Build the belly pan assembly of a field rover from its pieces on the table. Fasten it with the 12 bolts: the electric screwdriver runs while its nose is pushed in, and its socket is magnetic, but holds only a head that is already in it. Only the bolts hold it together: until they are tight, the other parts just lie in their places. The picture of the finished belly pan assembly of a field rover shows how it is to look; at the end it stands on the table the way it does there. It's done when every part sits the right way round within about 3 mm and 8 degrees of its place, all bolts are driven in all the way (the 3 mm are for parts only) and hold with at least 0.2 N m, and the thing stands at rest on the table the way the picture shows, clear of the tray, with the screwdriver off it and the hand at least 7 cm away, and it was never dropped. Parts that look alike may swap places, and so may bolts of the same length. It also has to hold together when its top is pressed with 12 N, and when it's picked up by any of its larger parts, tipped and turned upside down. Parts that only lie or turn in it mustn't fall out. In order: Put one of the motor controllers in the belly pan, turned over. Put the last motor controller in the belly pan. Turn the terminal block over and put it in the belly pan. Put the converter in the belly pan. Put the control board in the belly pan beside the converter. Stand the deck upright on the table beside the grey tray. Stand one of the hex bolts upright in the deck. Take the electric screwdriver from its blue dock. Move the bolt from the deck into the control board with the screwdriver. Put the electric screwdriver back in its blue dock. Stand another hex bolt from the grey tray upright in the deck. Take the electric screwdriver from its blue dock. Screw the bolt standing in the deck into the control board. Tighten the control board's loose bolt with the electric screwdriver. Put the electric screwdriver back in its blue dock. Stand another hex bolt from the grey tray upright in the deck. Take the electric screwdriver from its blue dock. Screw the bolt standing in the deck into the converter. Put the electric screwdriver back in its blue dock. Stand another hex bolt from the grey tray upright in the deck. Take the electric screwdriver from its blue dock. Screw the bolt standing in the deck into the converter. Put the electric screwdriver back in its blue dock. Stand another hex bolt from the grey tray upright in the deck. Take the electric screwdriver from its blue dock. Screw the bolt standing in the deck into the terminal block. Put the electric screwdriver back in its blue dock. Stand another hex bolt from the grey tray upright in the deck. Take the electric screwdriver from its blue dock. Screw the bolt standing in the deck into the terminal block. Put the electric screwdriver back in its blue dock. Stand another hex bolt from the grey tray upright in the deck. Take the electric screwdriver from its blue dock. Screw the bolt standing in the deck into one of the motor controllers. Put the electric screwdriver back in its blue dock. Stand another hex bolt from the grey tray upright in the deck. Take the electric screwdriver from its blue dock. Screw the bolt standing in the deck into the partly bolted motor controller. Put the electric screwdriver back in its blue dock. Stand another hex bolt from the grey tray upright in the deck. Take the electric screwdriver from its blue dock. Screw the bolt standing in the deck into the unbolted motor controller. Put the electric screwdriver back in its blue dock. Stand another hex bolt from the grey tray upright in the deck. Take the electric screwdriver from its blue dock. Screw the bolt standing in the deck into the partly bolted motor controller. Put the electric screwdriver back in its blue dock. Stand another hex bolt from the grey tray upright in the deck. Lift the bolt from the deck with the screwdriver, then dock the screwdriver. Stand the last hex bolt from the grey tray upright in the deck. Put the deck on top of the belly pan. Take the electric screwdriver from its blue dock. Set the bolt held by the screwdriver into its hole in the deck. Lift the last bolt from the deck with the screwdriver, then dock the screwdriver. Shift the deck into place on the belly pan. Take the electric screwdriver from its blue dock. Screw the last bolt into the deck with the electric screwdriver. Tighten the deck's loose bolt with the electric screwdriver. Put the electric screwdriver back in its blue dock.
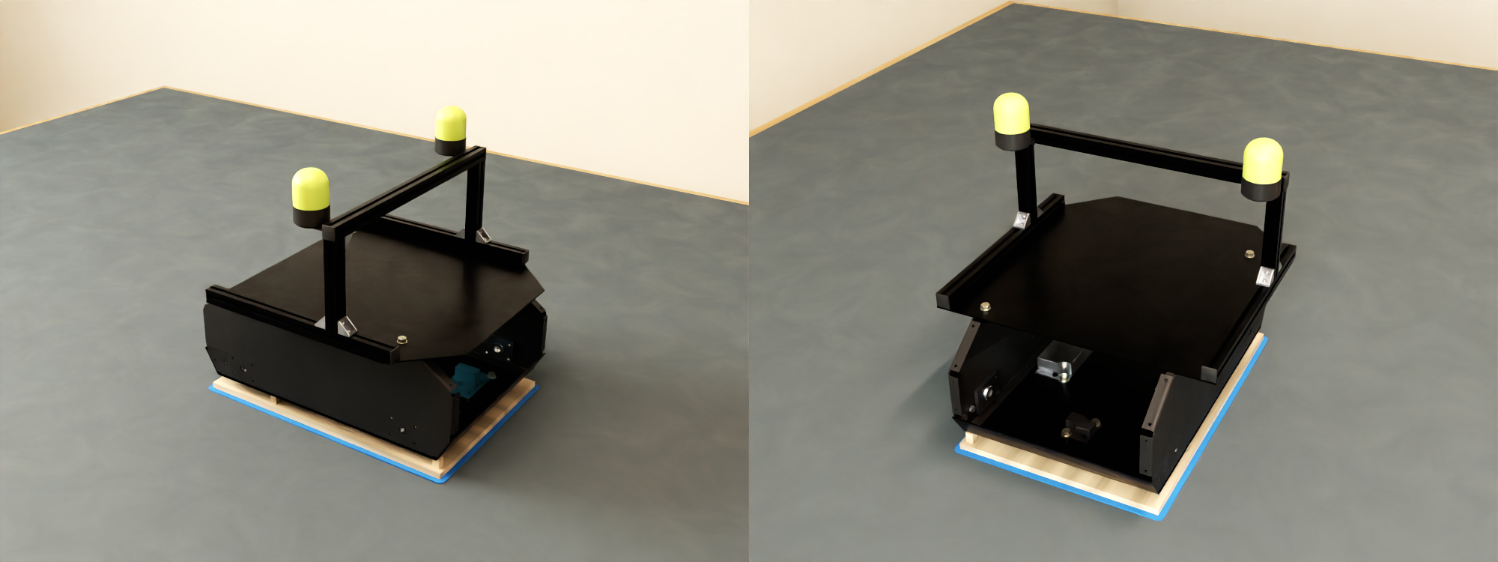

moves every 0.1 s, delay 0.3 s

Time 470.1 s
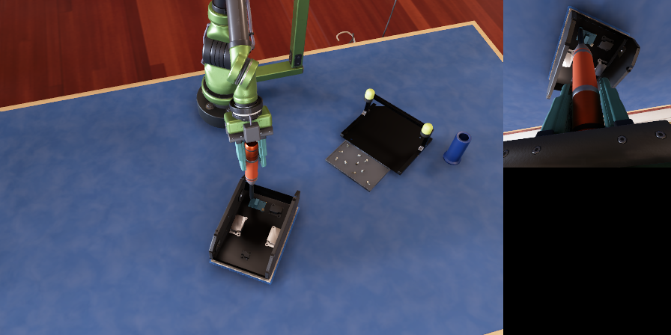C555 R500726409509593465597499523034e486639499

hold
hold
R500504501
hold
R500504502
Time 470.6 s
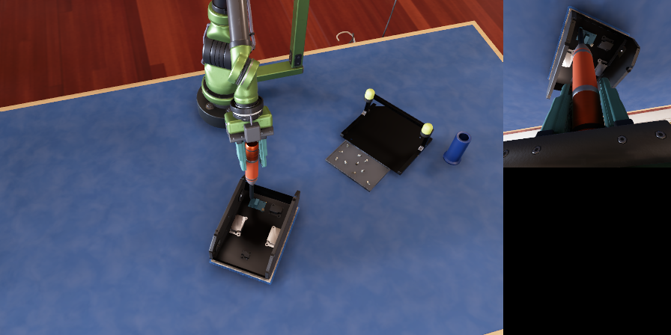C555 R500726409509593465597499523034e486639499

hold
hold
hold
hold
hold
